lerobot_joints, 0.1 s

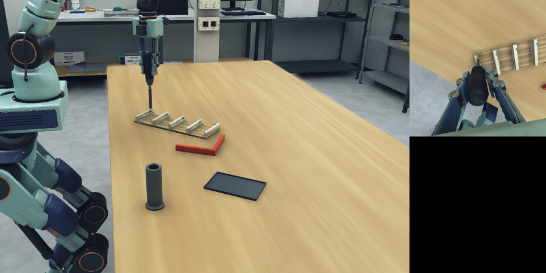R joints 15 23 55 113 -23 55 2, 393 215 951, 0 0 -100, 75 -67 -1, 32. Torso joints 305. Base. Camera 250 -1295 1330, 21 89 -40, 97 -22 2
{"j1.pos": 15.3, "j2.pos": 23.0, "j3.pos": 55.0, "j4.pos": 113.1, "j5.pos": -22.6, "j6.pos": 55.4, "j7.pos": 2.3, "grip.pos": 23, "t1.pos": 304.9, "forward.pos": 0.0, "left.pos": 0.0, "turn_left.pos": 0.0}

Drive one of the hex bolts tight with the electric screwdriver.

{"j1.pos": 15.0, "j2.pos": 23.1, "j3.pos": 54.7, "j4.pos": 113.4, "j5.pos": -23.0, "j6.pos": 54.7, "j7.pos": 2.7, "grip.pos": 0, "t1.pos": 305.0, "forward.pos": 0.1, "left.pos": -0.3, "turn_left.pos": 0.0}
